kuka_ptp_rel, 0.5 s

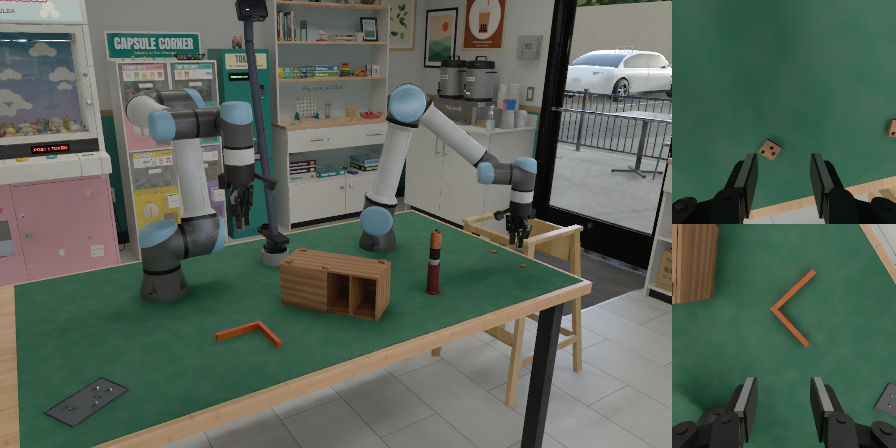R joints 1 -16 106 90 90 -49, 429 -277 331, 1 0 -100, 77 -64 1, 40. L joints -52 12 115 127 90 -158, 477 731 98, 0 -1 -100, -96 29 0, 40. Camera 1676 -737 758, -81 48 -32, 51 86 0

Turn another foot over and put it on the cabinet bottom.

L: PTP_REL {A1 0.25, A2 3.27, A3 -3.85, A4 -0.59, A5 -0.12, A6 1.40}
